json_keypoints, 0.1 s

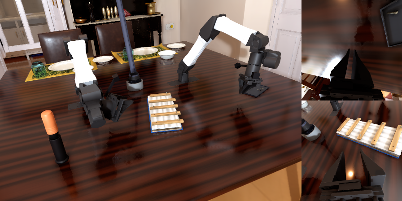R 326 -129 98, -31 81 -50, 94 34 -2, 45. L 428 423 50, 8 -26 -96, 36 91 -22, 13. Camera 1188 -324 542, -84 29 -46, 36 93 -7
{"right": {"points": [363.2, -225.8, 158.2, 295.9, -139.6, 99.2, 356.6, -117.5, 97.6]}, "left": {"points": [419.0, 454.3, 165.4, 434.2, 437.9, 46.3, 422.3, 408.2, 53.4]}}

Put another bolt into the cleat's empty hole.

{"right": {"points": [363.5, -225.6, 158.3, 296.1, -139.4, 99.3, 356.9, -117.3, 97.7]}, "left": {"points": [414.7, 489.2, 168.2, 426.5, 483.1, 47.8, 419.2, 451.5, 53.1]}}
